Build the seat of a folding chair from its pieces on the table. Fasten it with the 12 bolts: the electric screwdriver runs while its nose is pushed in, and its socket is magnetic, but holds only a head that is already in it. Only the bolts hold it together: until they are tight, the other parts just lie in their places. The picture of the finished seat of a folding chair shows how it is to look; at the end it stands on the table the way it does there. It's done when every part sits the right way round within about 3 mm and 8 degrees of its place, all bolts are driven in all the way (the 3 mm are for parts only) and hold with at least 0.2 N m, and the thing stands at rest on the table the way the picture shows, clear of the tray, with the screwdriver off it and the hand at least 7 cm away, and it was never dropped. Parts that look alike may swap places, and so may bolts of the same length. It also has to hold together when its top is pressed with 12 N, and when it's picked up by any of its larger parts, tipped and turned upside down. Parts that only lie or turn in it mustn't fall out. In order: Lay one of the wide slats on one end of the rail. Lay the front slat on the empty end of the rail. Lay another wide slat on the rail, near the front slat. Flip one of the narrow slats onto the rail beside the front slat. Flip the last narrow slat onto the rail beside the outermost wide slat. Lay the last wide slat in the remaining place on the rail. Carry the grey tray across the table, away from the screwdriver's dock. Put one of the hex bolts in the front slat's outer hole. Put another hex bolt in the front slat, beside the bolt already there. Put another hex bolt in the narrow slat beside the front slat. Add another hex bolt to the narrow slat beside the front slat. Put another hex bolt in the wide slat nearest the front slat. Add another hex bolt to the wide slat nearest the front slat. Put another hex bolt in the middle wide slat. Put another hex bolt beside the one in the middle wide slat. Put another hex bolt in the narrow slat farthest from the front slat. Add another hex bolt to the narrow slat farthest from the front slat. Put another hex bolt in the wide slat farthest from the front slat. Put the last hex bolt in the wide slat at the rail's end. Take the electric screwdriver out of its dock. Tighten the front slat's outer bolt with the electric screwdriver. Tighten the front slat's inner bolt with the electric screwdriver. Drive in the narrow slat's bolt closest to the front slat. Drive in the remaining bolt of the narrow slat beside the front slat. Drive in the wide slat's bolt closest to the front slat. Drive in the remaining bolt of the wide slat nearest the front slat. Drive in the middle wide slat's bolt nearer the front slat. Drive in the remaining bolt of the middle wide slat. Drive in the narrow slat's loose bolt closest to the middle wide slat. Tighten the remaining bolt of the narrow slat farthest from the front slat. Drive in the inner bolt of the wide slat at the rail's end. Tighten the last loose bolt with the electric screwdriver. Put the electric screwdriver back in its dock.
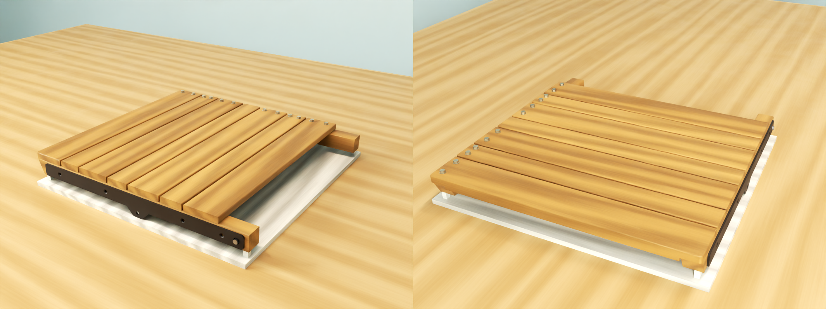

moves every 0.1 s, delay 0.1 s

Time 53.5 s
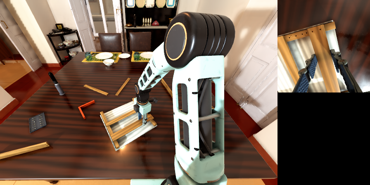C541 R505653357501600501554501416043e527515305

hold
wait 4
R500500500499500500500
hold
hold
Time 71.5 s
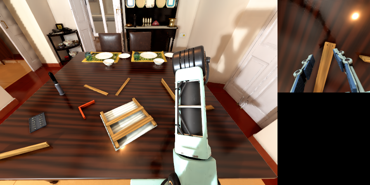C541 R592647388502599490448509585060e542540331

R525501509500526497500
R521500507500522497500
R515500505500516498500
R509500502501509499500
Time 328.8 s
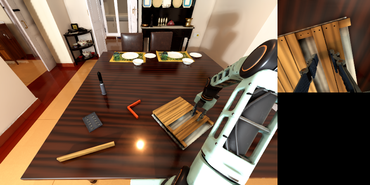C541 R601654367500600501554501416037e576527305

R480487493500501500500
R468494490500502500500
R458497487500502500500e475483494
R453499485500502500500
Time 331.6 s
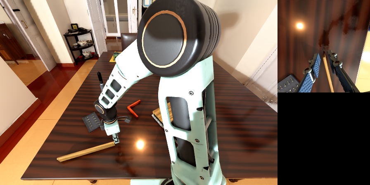C541 R463647322501600501533501405025e511511293

R458500487499502501500
R468500490500502501500
R477499493
R486499496
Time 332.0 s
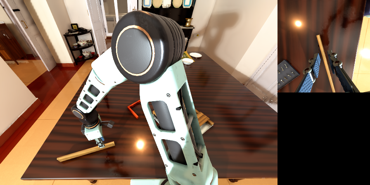C541 R446647317500600501530500405025e503515294

hold
hold
hold
R500500500
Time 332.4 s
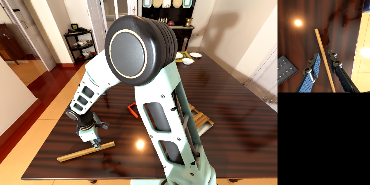C541 R444647316500600501530501405025e502515294

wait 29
R500501500
R498508502
R497516503500501500500
R497523503
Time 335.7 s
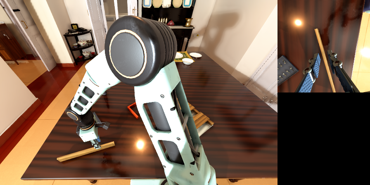C541 R443649317500600501530501405025e500517296

R498525502500500500500
R499521501
R500515500500500500495
R501509498
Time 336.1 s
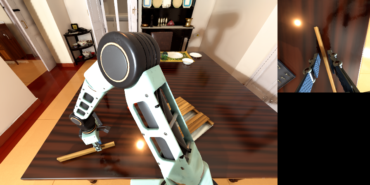C541 R443659318500600500529500404025e496521300

R501505496500500500492
R502502494
R502501493500500500507
R501501495
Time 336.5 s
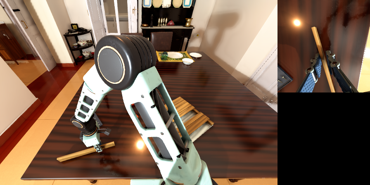C541 R444661316500600500529500404016e495521299

R500502497500500500510
R500503499
R501503500500500500504
R501503500
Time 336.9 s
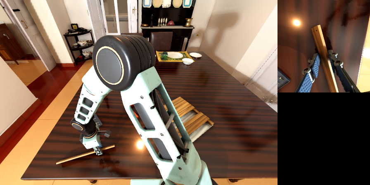C541 R444662315500600500529500404031e494522299

R501503498
R500503498500500500504
R500504498500500500507
R501503498
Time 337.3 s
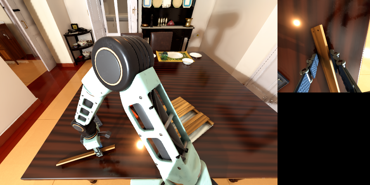C541 R444663314500600500529500404041e493522299

R501502498500500500504
R501501498
R500501498500500500503
R500501498
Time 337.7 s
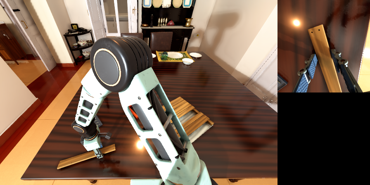C541 R444664313500600500529500404048e493522299

R500501498500500500504
R501500498
R501500498500500500505
hold
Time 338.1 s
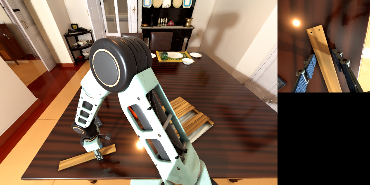C541 R445664312500600500529500404055e493522298

R500501498
R500502499
R500504499
R500504500
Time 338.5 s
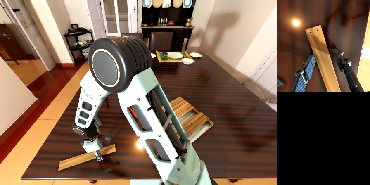C541 R445665312500600500529500404056e492523298

R500503500
hold
R501502500500500500500
hold
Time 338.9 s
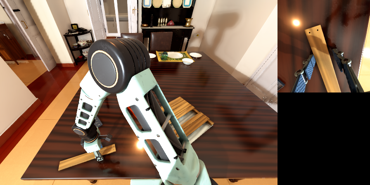C541 R444666312500600500529500404056e492523299

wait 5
R500501500
R500499500
R500497500
hold
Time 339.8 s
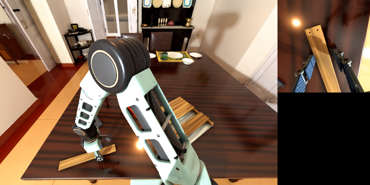C541 R445665312500600500529500404056e492523298

hold
R500500500
hold
R500499500
hold
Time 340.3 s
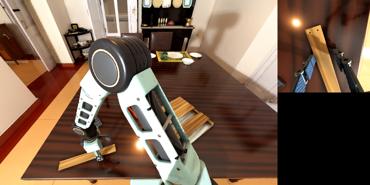C541 R445665312500600500529500404056e493522298

R500500500
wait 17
R500500500500500500460
R500500500500500500460
R500500500500500500460
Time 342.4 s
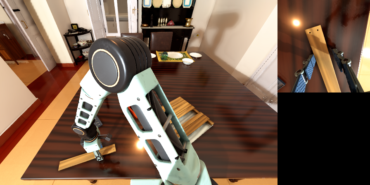C541 R444665312500600501529501404044e493522298

R501501499500500500460
R500501500500500500490
R500501500500500500490
R500501500500500500490
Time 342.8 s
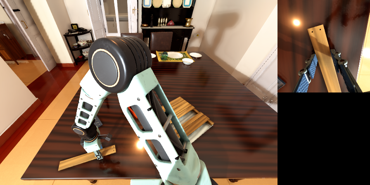C541 R444665312500600501530501404043e493522298

hold
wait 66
R501494500
R501484500
R502474500
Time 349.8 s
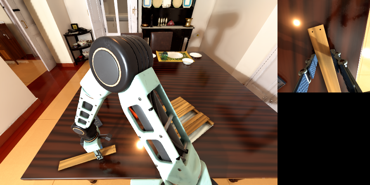C541 R445661312500600501530501404042e495520297

R505469502
R513471506
R525476511499499500500
R536485516499498500500
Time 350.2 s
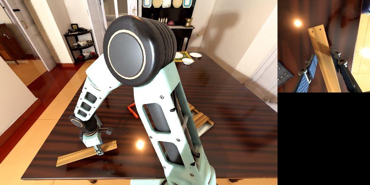C541 R449650313500600501530501405042e502515293

R544494519500498500500
R548499520500498499500
R549500520500497499500
R549499520500497499500
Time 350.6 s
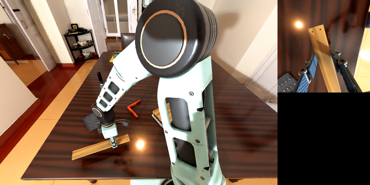C541 R470648323499600500534500406042e517509292

R550499520500498499500
R549499520500498499500
R548500520500498499500
R549500521501498499500
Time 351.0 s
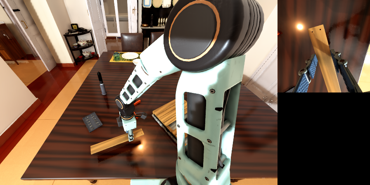C541 R489648330500600500537500407042e524508291

R549499521501497500500
R548498520500497500500e515500499
R548499520500498499500
R549499521500498499500
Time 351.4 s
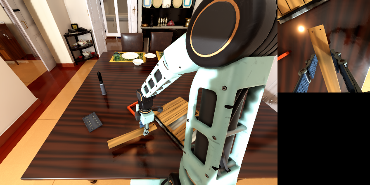C541 R510647339499600500540500409042e533507291

R550499520500498499500
R549499519501498499500
R549499520501497499500
R549499520
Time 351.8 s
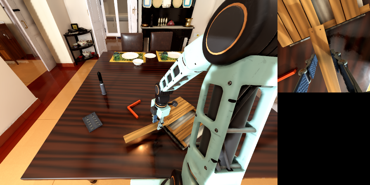C541 R534647349500600500544501410042e542509294

R549499521500498500500
R548499520501497499500
R548500520501497499500
R548500520500498499500
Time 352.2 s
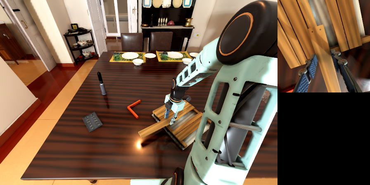C541 R555646358500600501548501412042e552512298

R549500520500498500500
R548500520501498500500
R549500521501498499500
R546500521500498499500
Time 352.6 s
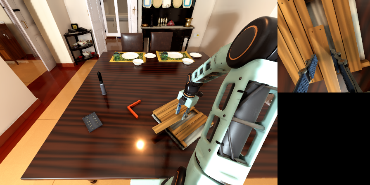C541 R576647367500600500550501414042e562518303

R546499520500498499500
R540501516501498499500
R531504512501498500500
R519509508
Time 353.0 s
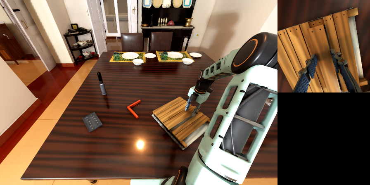C541 R593647374500600500553501415042e571525307

R509514504
R502512501
R500506500
R499501500
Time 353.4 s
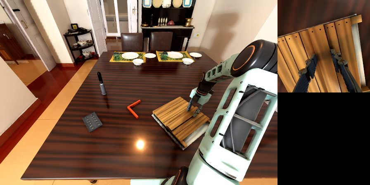C541 R596652375500600501553501415042e573528309

hold
hold
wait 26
R500501500
R500502500
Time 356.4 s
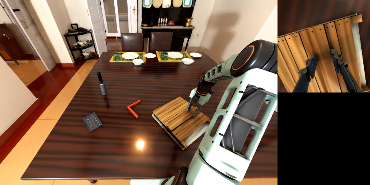C541 R595652375500600501553501415042e573528309

R500503499
R500503499
R501503500
R501502500
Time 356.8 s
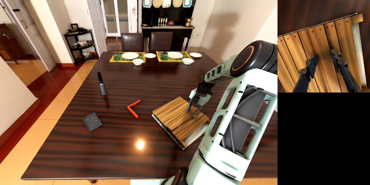C541 R595653375500600501553501415042e574529310

R500502500
hold
R500501500
R500501500
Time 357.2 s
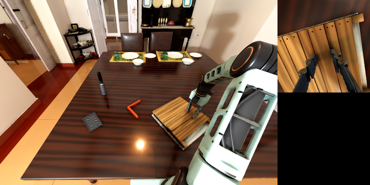C541 R596654375500600501553501415042e574529310

hold
R500501500
hold
hold
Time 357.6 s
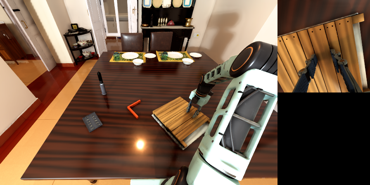C541 R596654375500600501553501415042e574529310

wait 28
R500500500500500500514
R500500500500500500510
hold
hold
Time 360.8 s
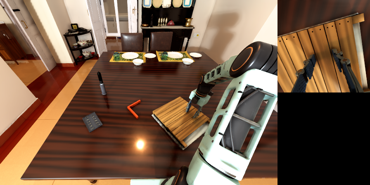C541 R596654375500600501553501415053e574529310

hold
hold
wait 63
R500499500500500500540
R498491500500500500540
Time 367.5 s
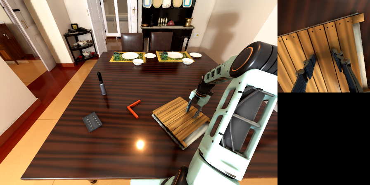C541 R596654375500600501553501415053e574529310

R495482498500500500540
R486483495500500499540
R475491491500500500536
R461497488
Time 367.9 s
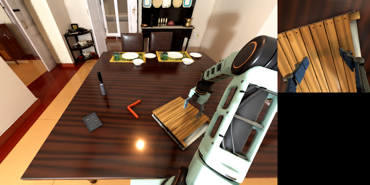C541 R591649373501600501553501415100e571526307

R454499486
R450500484
R451500483
R450500482
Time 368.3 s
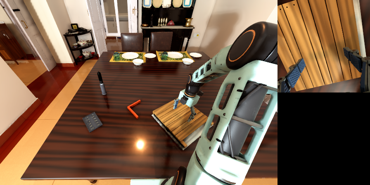C541 R569648366500600501553501415114e560517303

R450500483
R450500484
R450500483
R454500484
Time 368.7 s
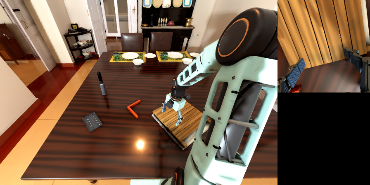C541 R547648358501600501553501415114e550513299

R460500486
R468500490
R478500493
R489500496
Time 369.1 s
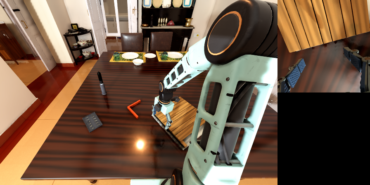C541 R533648354501600501553501415114e544511298

hold
R500500500
hold
hold
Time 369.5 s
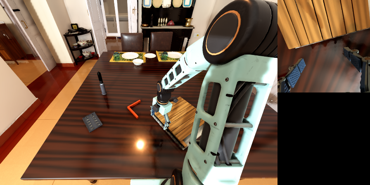C541 R532648353500600501553501415114e543511298

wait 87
R499500500
R494499500500502500500
R487498501500504500500
R474499503500509500500
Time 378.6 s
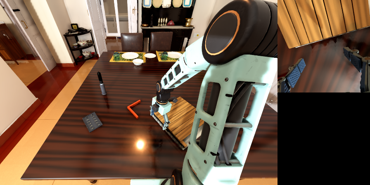C541 R530648353500600501551501414114e542511298

R462500504500513500500
R453500505500516500500
R449499506500518500500
R447499506500519500500
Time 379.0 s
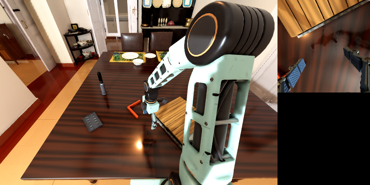C541 R511647356501600501530500404114e533512301

R447499506500519501500
R446499506500518501500
R446499506500518501500
R447500506500518501500e469510506
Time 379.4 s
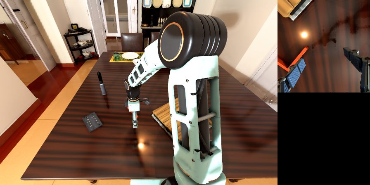C541 R490647358501600500506500400114e524515304

R446500506501519501500
R445500506501519500500
R446500506500519501500
R448500506500518501500
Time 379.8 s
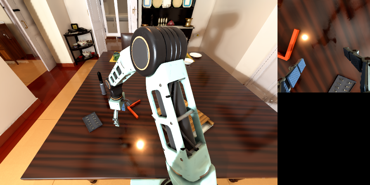C541 R464647361501600500473500404114e507522308

R448500505501518501500
R446500505501518501500
R446500506500518500500
R447500507500518500500
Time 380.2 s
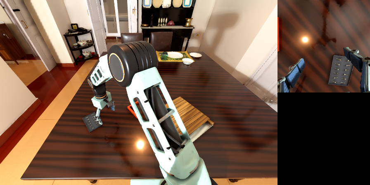C541 R444647363501600500451500413114e497528309

R448500506501518501500
R452500505501517501500
R457500504501515501500
R467500503500512501500
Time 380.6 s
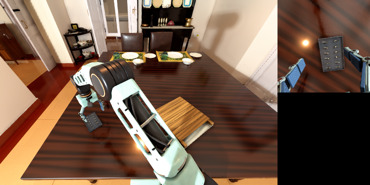C541 R421647365501600500428501430114e480543311

R478500503500508501500
R489500502
R496501500
R499500500
